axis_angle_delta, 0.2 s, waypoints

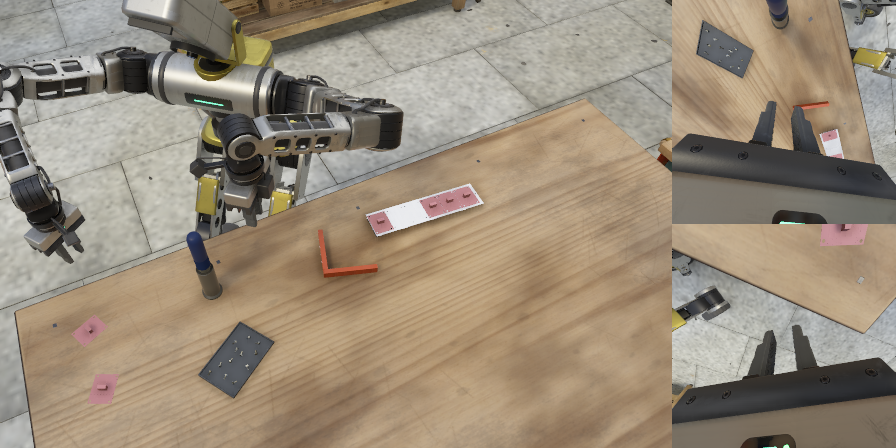R 483 -214 859, 0 0 -100, 97 -22 0, 23. L 409 219 1047, 0 0 -100, -100 0 0, 22. Base. Camera 996 529 1876, -58 -14 -80, -24 97 0

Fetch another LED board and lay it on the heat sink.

right position: 4.0 2.2 -0.6; rotation: 0.03 -0.14 -0.99 3.5
left position: 0.0 0.0 0.0; rotation: -0.74 0.67 0.03 0.1
base: 0.0 0.0 0.0
